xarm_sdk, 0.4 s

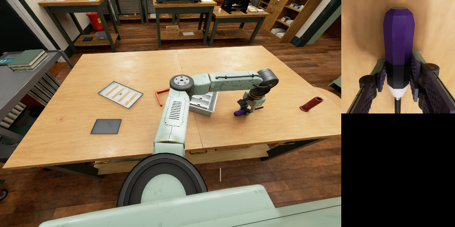R 579 -515 786, 3 -21 -98, 99 14 0, 30. Base. Head -8 54. Camera 229 -10 1333, 58 -8 -81, -14 -99 0
arm.set_servo_cartesian([579.0, -515.2, 786.2, 179.9, 12.2, 97.8])
arm.set_gripper_position(213)
base.move(0.0, 0.0, 0.0)
head.move(-7.9, 53.9)

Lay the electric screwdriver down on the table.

arm.set_servo_cartesian([579.1, -515.3, 782.3, 179.8, 12.3, 97.7])
arm.set_gripper_position(0)
